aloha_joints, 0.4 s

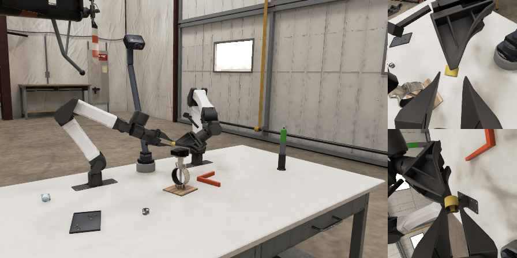R joints 70 -33 149 -2 79 -103, 191 30 179, 13 91 -40, 8 -42 -91, 21. L joints 23 -13 129 51 32 75, 203 60 181, -22 -83 -51, -77 47 -43, 39. Camera 1438 -815 511, -77 61 -17, 62 79 2
[0.393, -0.229, 2.258, 0.886, 0.551, 1.313, 0.52, 1.224, -0.573, 2.599, -0.032, 1.387, -1.790, 0.28]

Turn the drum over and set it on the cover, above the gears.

[0.429, -0.180, 2.235, 0.886, 0.551, 1.313, 0.52, 1.225, -0.573, 2.599, -0.032, 1.387, -1.790, 0.14]
